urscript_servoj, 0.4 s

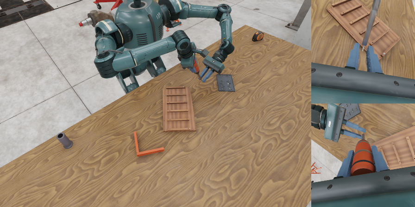R joints 103 27 -88 99 -68 69 -144, 438 21 253, 0 47 -88, 57 -72 -38, 36. L joints 76 58 -90 105 -52 46 -65, 438 102 120, 0 -81 -58, -100 0 0, 17. Torso joints 320. Base. Camera 920 -545 851, -54 36 -76, 62 78 -7
servoj([1.8041, 0.4793, -1.5411, 1.7192, -1.1899, 1.2088, -2.5163]) # right
rq_move(170) # right
servoj([1.3291, 1.0046, -1.5647, 1.8390, -0.9053, 0.8046, -1.1389]) # left
rq_move(216) # left
set_torso([0.320])
set_base([0.000, 0.000, 0.0000])

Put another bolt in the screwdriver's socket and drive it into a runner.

servoj([1.8052, 0.4811, -1.5394, 1.7204, -1.1889, 1.2089, -2.5158]) # right
rq_move(255) # right
servoj([1.3362, 1.0427, -1.5514, 1.8408, -0.8955, 0.8423, -1.1554]) # left
